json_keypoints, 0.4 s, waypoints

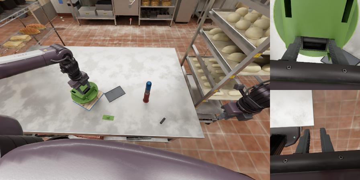R 378 -401 193, 0 0 -100, 18 -98 0, 20. L 460 421 127, -1 0 -100, 95 -31 -1, 57. Base. Head 10 55. Camera 124 12 692, 56 10 -82, 17 -98 0
{"right": {"points": [378.5, -401.0, 313.4, 374.7, -381.4, 193.3, 381.8, -421.2, 193.4]}, "left": {"points": [460.7, 420.8, 246.7, 496.7, 409.0, 126.5, 423.3, 433.0, 127.0]}, "base": [0.0, 0.0, 0.000], "head": [0.174, 0.959]}

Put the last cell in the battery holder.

{"right": {"points": [379.1, -400.6, 313.4, 375.2, -381.0, 193.4, 382.3, -420.7, 193.4]}, "left": {"points": [459.5, 400.2, 256.7, 497.7, 387.6, 136.4, 419.4, 413.2, 137.1]}, "base": [-0.1, 0.5, 0.000], "head": [0.172, 0.959]}
